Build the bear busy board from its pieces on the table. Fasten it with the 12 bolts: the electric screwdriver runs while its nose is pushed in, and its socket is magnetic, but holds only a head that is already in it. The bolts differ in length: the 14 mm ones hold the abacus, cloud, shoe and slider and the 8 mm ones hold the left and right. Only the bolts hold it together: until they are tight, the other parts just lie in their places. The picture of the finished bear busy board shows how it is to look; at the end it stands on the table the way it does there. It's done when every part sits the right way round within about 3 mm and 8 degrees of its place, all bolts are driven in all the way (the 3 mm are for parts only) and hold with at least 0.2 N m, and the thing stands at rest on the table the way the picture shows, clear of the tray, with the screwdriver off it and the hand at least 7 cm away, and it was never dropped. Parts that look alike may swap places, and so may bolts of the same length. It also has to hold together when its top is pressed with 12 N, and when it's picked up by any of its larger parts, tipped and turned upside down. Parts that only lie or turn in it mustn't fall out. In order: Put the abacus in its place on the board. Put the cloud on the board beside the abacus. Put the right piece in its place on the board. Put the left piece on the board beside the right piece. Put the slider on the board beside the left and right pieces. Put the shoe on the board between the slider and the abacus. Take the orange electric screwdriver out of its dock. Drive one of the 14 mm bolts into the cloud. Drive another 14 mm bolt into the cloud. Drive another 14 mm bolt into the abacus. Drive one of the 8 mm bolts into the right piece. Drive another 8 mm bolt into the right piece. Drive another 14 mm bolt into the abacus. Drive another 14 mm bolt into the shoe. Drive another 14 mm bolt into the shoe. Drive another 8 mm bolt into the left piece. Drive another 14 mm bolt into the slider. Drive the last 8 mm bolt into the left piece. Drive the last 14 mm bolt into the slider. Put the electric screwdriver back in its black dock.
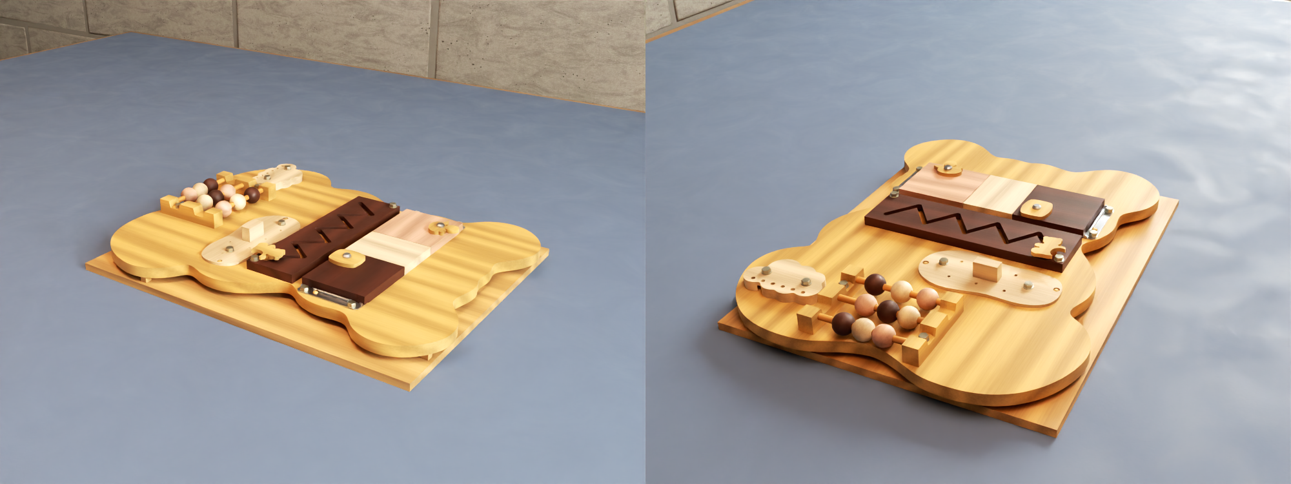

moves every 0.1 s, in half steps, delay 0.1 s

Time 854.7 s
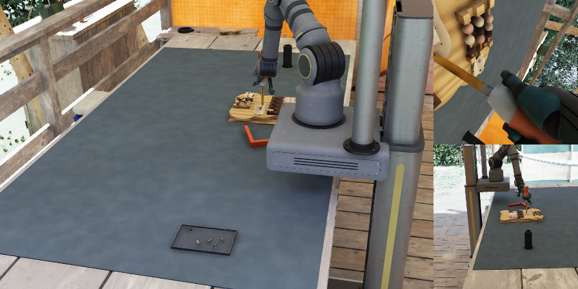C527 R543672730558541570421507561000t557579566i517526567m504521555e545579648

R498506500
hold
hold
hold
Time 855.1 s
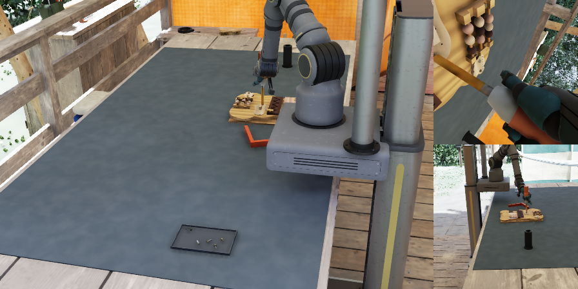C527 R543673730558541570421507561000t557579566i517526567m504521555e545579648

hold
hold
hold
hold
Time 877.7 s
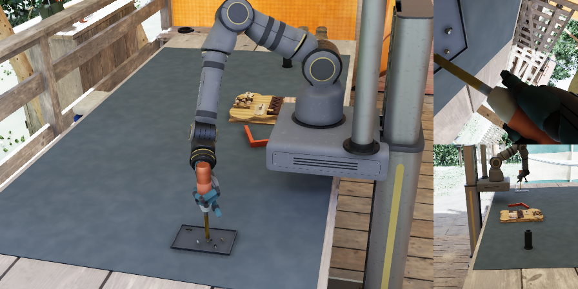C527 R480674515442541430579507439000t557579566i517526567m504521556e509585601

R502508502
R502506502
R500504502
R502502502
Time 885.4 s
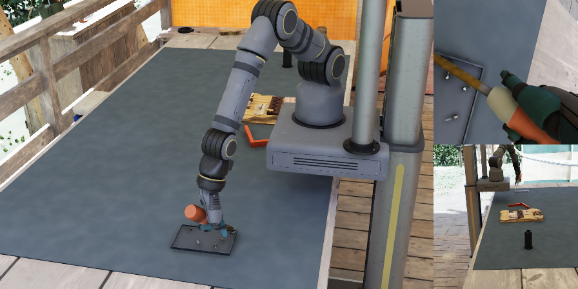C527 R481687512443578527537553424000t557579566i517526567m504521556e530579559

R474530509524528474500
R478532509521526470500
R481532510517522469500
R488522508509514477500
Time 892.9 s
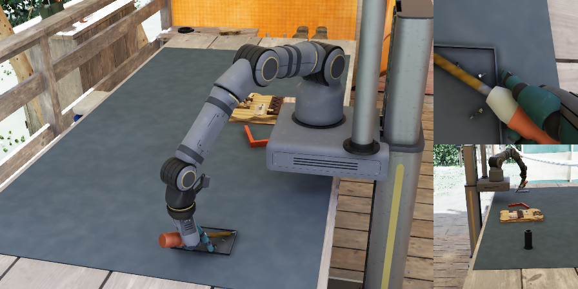C527 R474701517474580554535560428000t557579566i517526567m504521556e520602555

R502498502
R505498505
hold
R505496505
R503496503
R503496505
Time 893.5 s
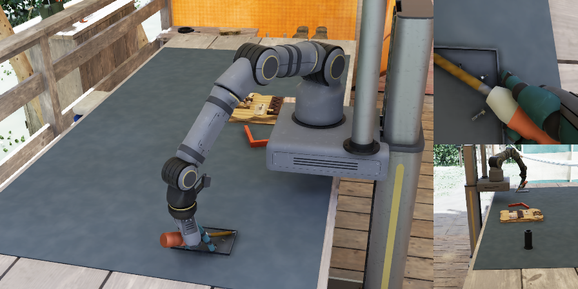C527 R474701518474580554535560428000t557579566i517526567m504521556e520601555

R503498503496500499500
R503500503493498494500
R504500499488494491500
R502500498482490488500
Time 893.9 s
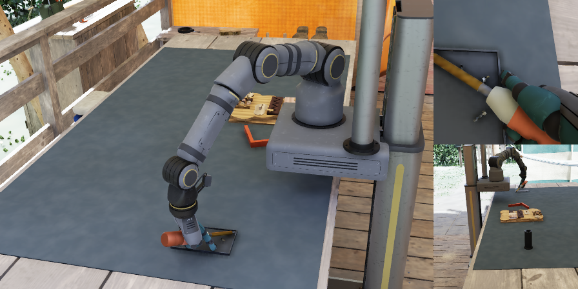C527 R475701518475581552536558427000t557579566i517526567m504521556e519601555

R503500497479490485500
R503502497477490485500
R503502497477490483500
R503500497477488483500
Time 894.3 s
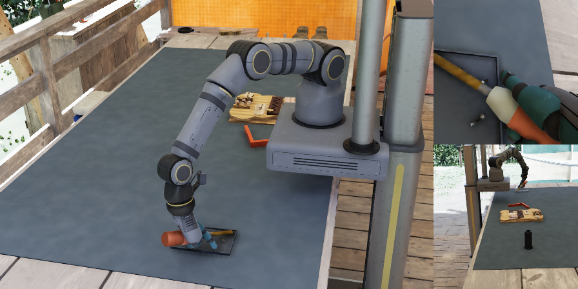C527 R475702517479589541545546423000t557579566i517526567m504521556e515601560

R503500497477488483500
R505498497477490485500
R505500497477490485500
R505498497477490485500
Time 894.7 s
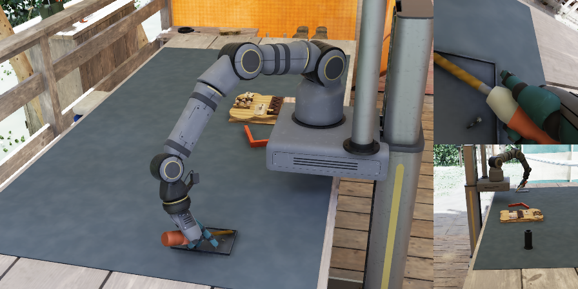C527 R476703516487595527554530422000t557579566i517526567m504521556e510604566

R505500497477488483500
R505500497477488483500
R505500495477488483500
R505498495477490485500
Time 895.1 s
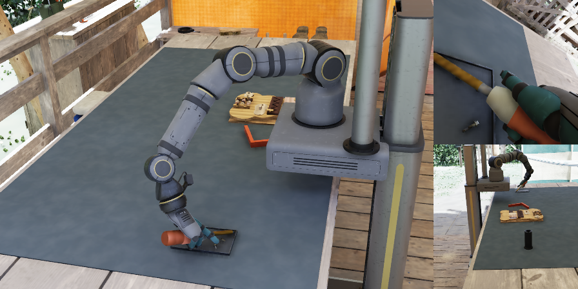C527 R477703514495599513562513423000t557579566i517526567m504521556e507608571

R503498497482492488500
hold
hold
hold
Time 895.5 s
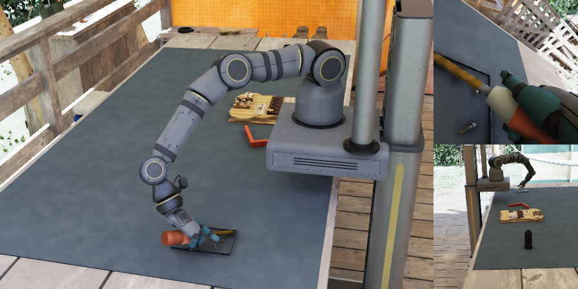C527 R478703513503600503566500425000t557579566i517526567m504521556e505614574

hold
hold
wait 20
R500494500
hold
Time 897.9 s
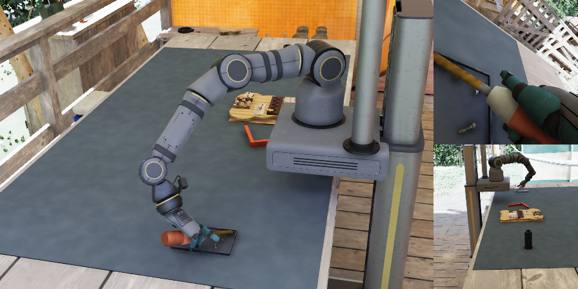C527 R478703513503600502566500425000t557579566i517526567m504521556e505614574

R498492498
R497492495
R495488495
R495476497
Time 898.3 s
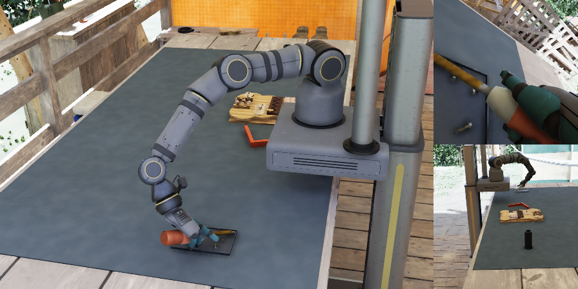C527 R478702512503600502566500425000t557579566i517526567m504521556e505614573

R498446502
R501428506
R503444507
R501472504
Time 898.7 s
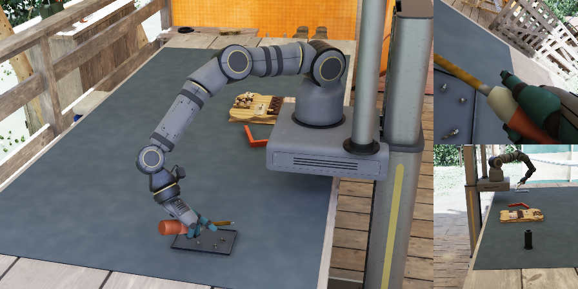C527 R477694512503600502566500425000t557579566i517526567m504521556e505608574

hold
hold
hold
hold
hold
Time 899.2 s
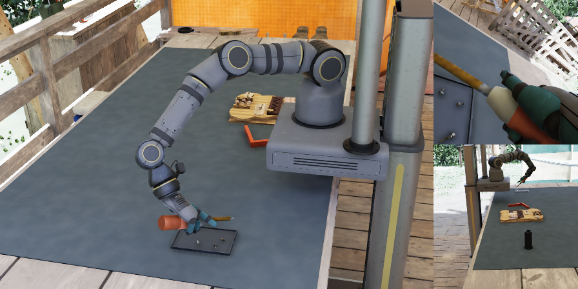C527 R477692512503600502566500425000t557579566i517526567m504521556e506606575

hold
hold
hold
hold
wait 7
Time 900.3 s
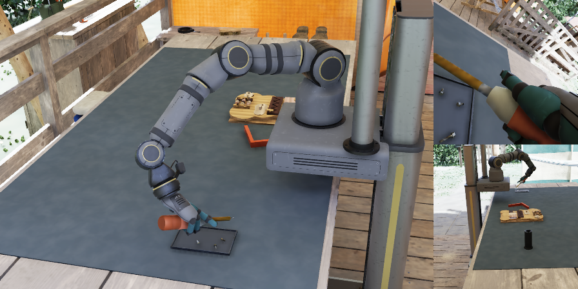C527 R477692512503600502566500425000t557579566i517526567m504521556e506606575

hold
hold
hold
hold
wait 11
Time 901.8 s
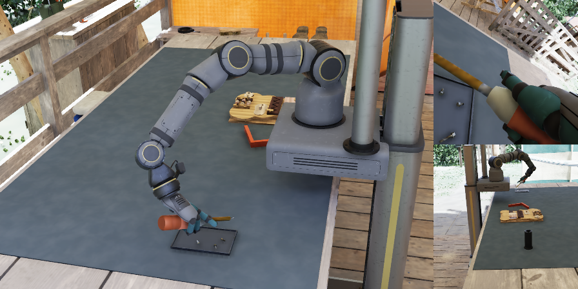C527 R477692512503600502566500425000t557579566i517526567m504521556e506606575

hold
hold
hold
hold
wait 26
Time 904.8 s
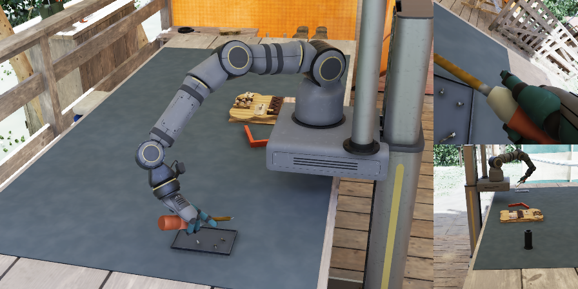C527 R477692512503600502566500425000t557579566i517526567m504521556e506606575

hold
hold
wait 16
R499494512500502500500e502490500
R491480549497512503500
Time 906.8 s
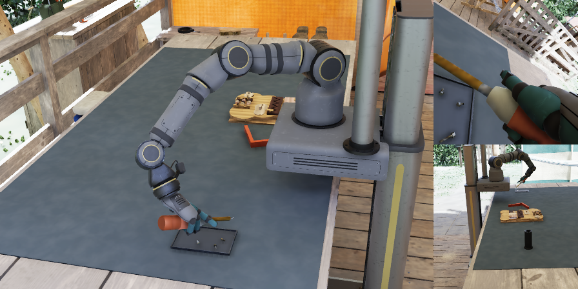C527 R477692512503600502566500425000t557579566i517526567m504521556e506606575

R487466591495522505500
R485454617494528507500
R488452624494530507500
R488454624496530507500
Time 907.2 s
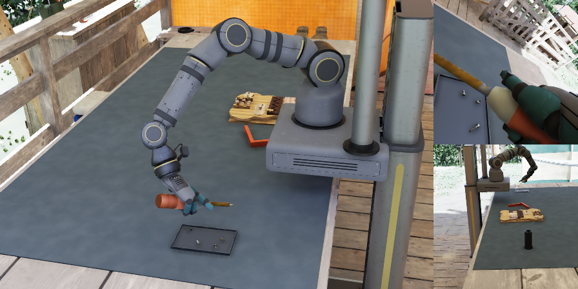C527 R475687528500600499556499417000t557579566i517526567m504521556e506595586

R490456625497530505500
R491458627499532506500
R493462627499532506500
R493466627499532506500
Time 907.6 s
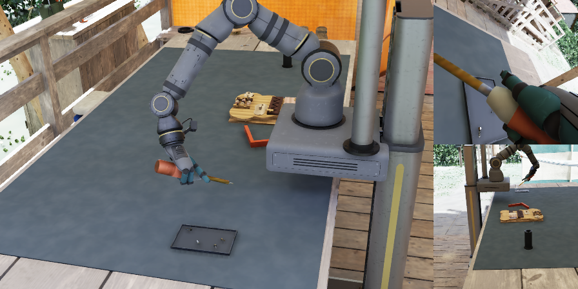C527 R473679550494600498538500408000t557579566i517526567m504521556e512581603

R495470630501534504500e549454556
R499474631501534504500
R501476629502534502500
R505480628503536503500
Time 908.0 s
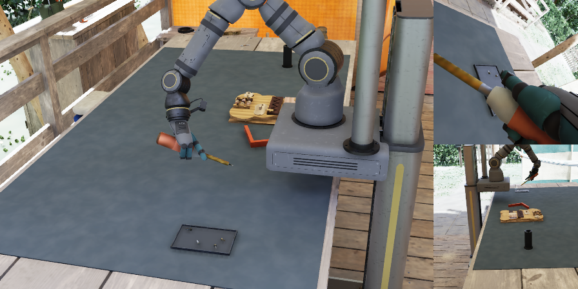C527 R472674574490600499518501402000t557579566i517526567m504521556e521573614

R507480628503536503500
R511480629505536503500
R513480630505538503500
R516480628508538502500
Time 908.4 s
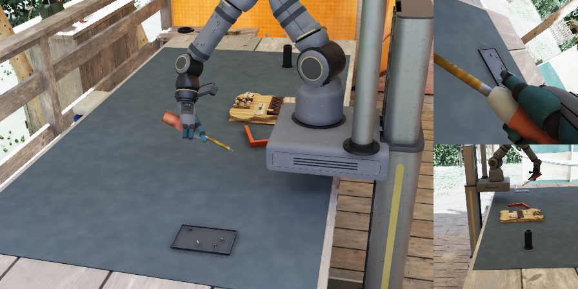C527 R474671597489599504495503400000t557579566i517526567m504521556e530567621

R518482627508538502500
R522484625510540502500
R525486624512540503500
R529488623514542501500
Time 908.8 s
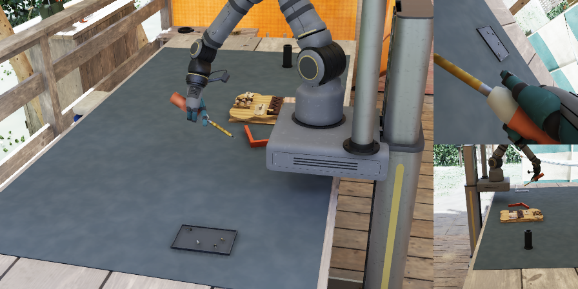C527 R477668620489599511470508405000t557579566i517526567m504521556e539564624

R531486623514542501500
R536486618516542501500
R539486615518542502500
R544486612518542500500
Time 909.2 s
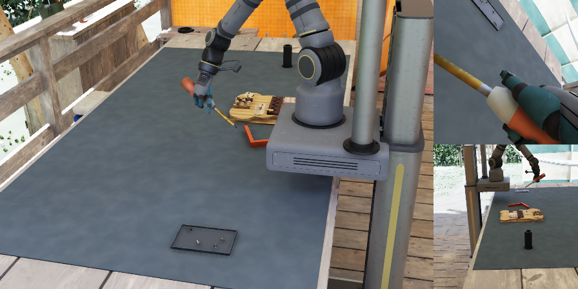C527 R483666643492597523446515417000t557579566i517526567m504521556e545562625

R544486608520542500500
R544484601520540500500
R545484594522540501500
R546484590522540501500
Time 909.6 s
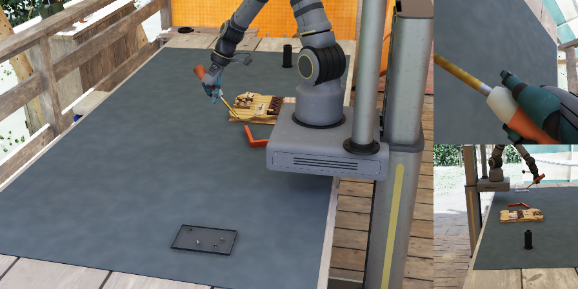C527 R492664662500593535427524436000t557579566i517526567m504521556e549560624

R547484584524540501500
R547484578524538501500
R548484574526538502500
R547486567526538502500
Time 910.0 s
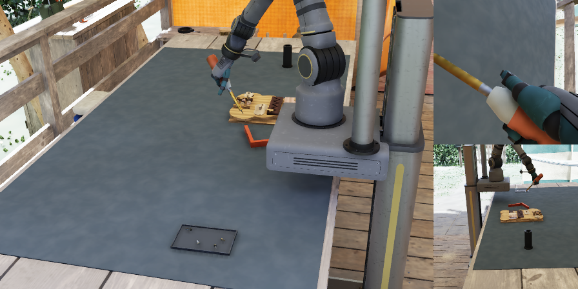C527 R501661678509587548414531460000t557579566i517526567m504521556e552558623

R548486563526538502500
R547486559526538502500
R547488555526538502500
R548490551526538502500
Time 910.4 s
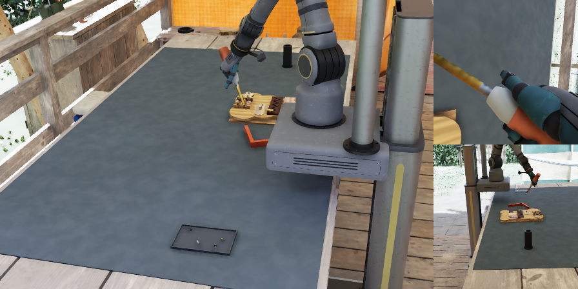C527 R510658690521579558407534488000t557579566i517526567m504521556e554557621

R547490547528538504500
R548490543528536504500e518502510
R547492539528536502500
R545496536526536502500
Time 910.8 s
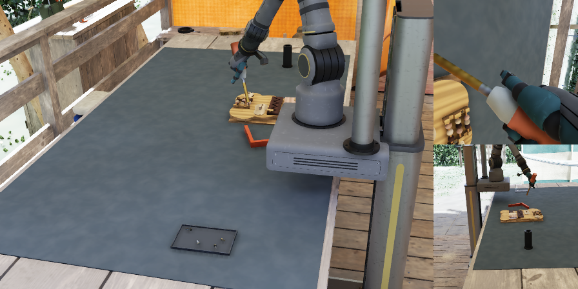C527 R520657699534569564407532516000t557579566i517526567m504521556e556557622

R542500534526536502500
R540504531528536502500
R539508529528536502500
R537512526526538502500
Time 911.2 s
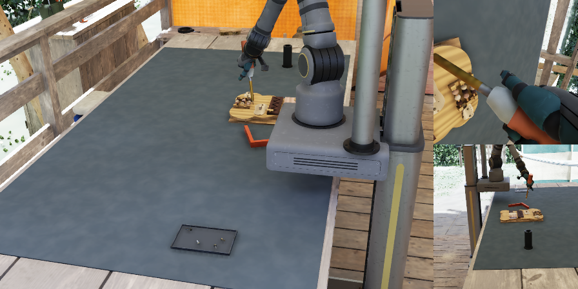C527 R529657705549558565413527542000t557579566i517526567m504521556e556559625

R536514524526538502500e484526544
R534516524526538502500
R530516521526536502500
R526518520524534501500
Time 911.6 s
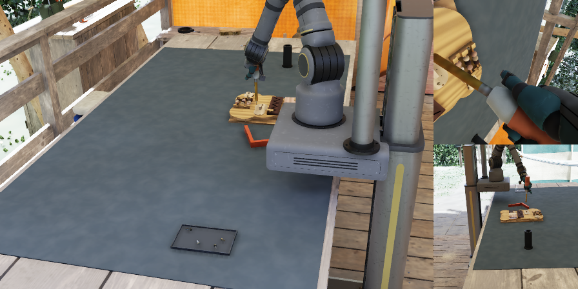C527 R536659710564548560426517565000t557579566i517526567m504521556e553563632

R521522517520530500500
R514534513514522501500
R507538508508514500500
R503528503
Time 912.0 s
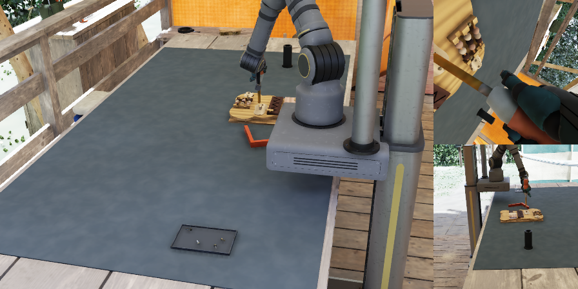C527 R540664712574541554438508578000t557579566i517526567m504521556e549570640

hold
hold
R498498500500500502500
hold
hold
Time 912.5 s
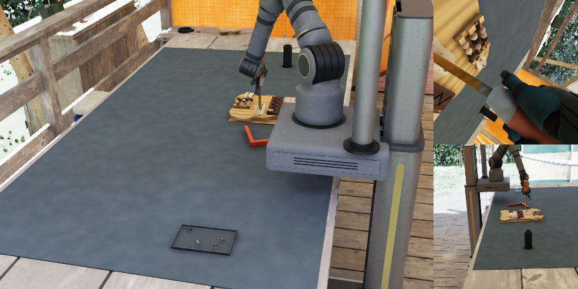C527 R541666713575541553440507580000t557579566i517526567m504521556e547573643

hold
hold
hold
hold
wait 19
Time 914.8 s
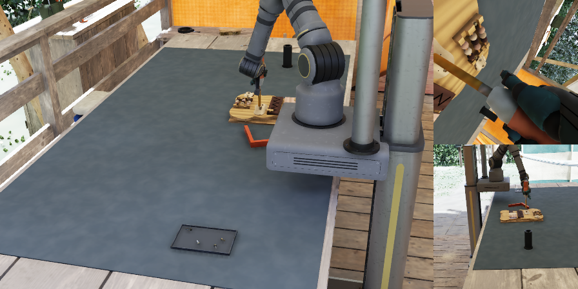C527 R541666713575541553440507580000t557579566i517526567m504521556e547573643

hold
hold
R498502498
R499506496502500500500
R499510496
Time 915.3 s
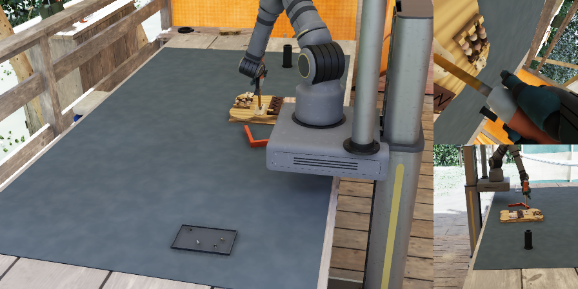C527 R541667712575541553440507580000t557579566i517526567m504521556e547573643

R498512498
R498512500
R498512500
R500512500
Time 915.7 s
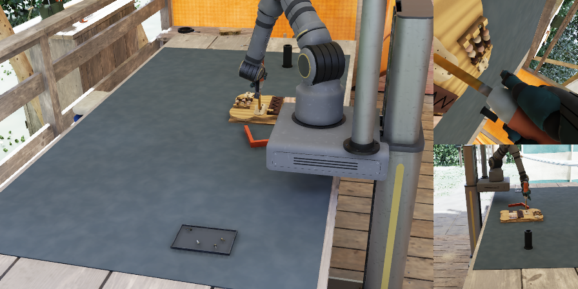C527 R540669712575540553440507580000t557579566i517526567m504521556e546575644

R500512500
R500508500
hold
R500498500
hold
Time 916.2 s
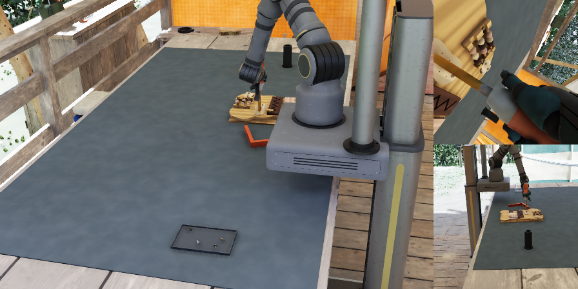C527 R541671712575540553440506580000t557579566i517526567m504521555e545577646

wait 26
R500500498
R498506498
R498510498
R498510500
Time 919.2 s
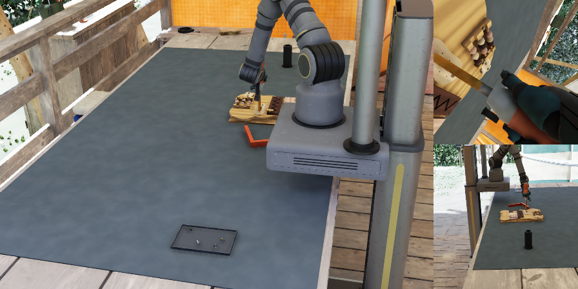C527 R540671712575540553440506580000t557579566i517526567m504521555e545577646

R500508500
hold
hold
hold
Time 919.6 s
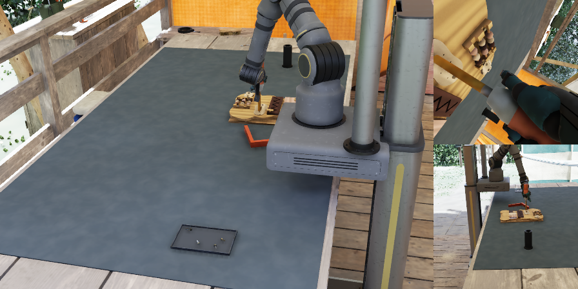C527 R541672712574541553440506580000t557579566i517526567m504521555e545577646

hold
hold
R498506500
hold
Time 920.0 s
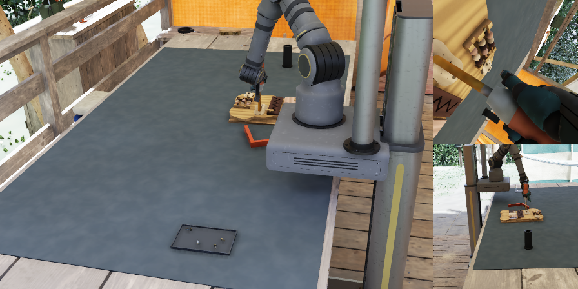C527 R541672712574541553440506580000t557579566i517526567m504521555e545577646

hold
R500506498
hold
hold
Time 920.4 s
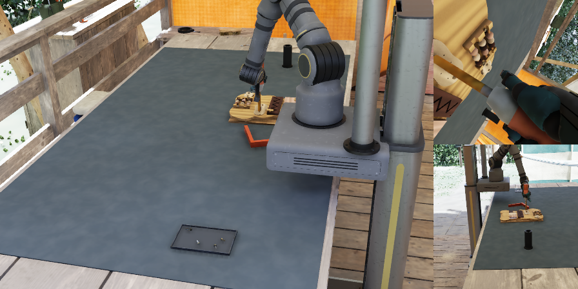C527 R540672712574541553440506580000t557579566i517526567m504521555e545577646

R500506500
hold
hold
hold
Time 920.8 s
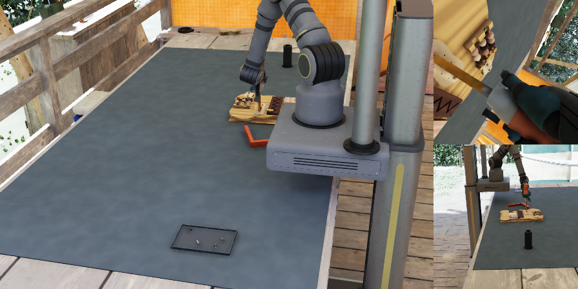C527 R541672712574541553440506580000t557579566i517526567m504521555e545577646

hold
hold
hold
R500506500
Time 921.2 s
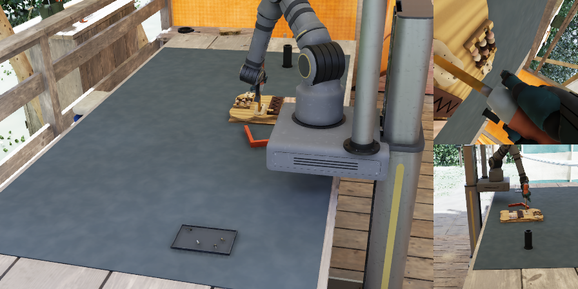C527 R541672712574541553440506580000t557579566i517526567m504521555e545577646

hold
hold
hold
hold
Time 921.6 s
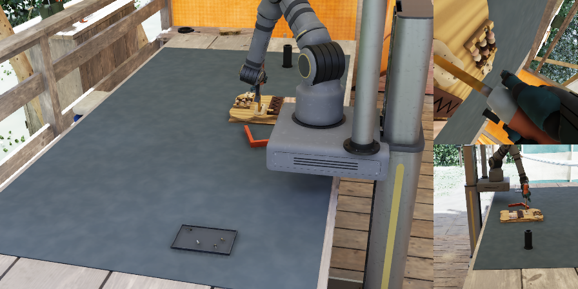C527 R541672712574541553440506580000t557579566i517526567m504521555e545577646

hold
R498506498
hold
hold
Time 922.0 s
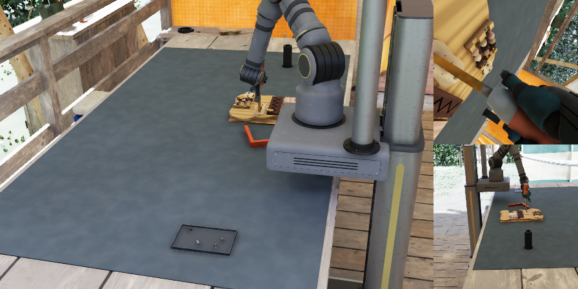C527 R541672712574541553440506580000t557579566i517526567m504521555e545578646

hold
R500506500
hold
hold
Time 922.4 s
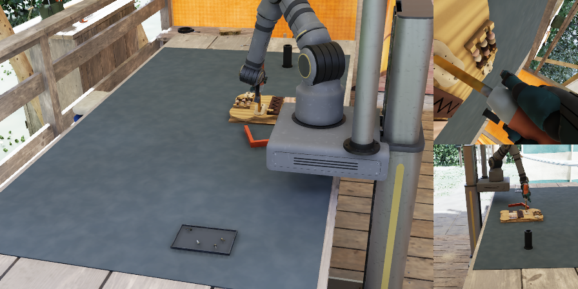C527 R541673712574541553440506580000t557579566i517526567m504521555e545578646

hold
hold
hold
R500506498
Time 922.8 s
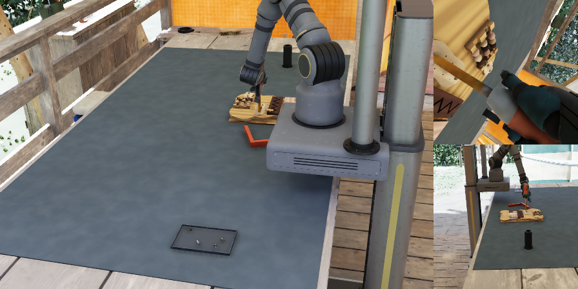C527 R541673712574541553440506580000t557579566i517526567m504521555e545578646

hold
hold
hold
hold
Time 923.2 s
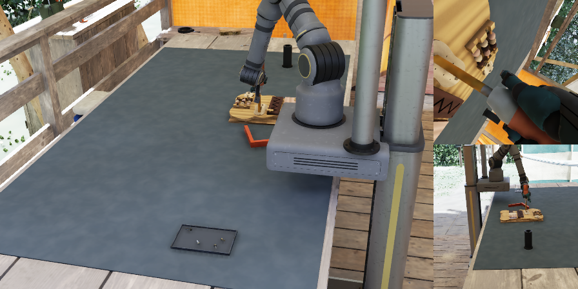C527 R541673712574541553440506580000t557579566i517526567m504521555e545578646

hold
R498506500
hold
hold
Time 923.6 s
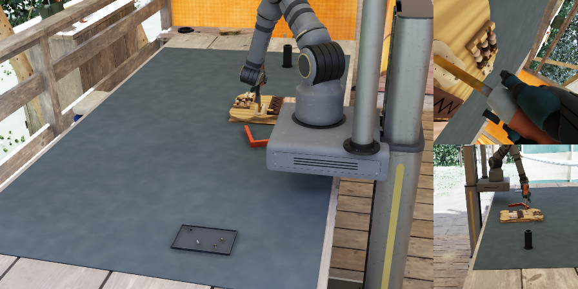C527 R541673712574541553440506580000t557579566i517526567m504522556e545578647

hold
hold
hold
hold
